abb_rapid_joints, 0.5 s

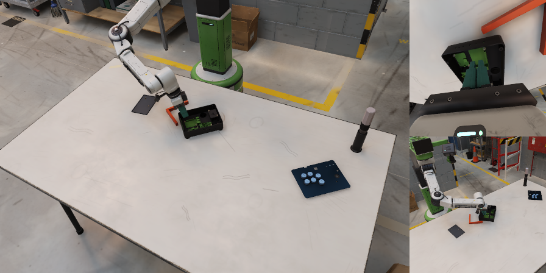R joints 18 73 -104 83 -96 62 115, 748 289 844, -7 25 -97, -76 -64 -11, 6. Torso joints 464. Base. Camera 1654 1030 1897, -56 -40 -73, -49 86 -9
MoveAbsJ [17.8,73.1,-104.1,82.9,-95.7,62.4,114.6], vmax, fine, tool0;
g_MoveTo 6.2;
Set_torso [463.6];
Set_base [0.0,0.0,0.0];

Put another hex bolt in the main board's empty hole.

MoveAbsJ [9.6,66.8,-97.2,66.7,-82.6,64.6,107.1], vmax, fine, tool0;
g_MoveTo 3.7;
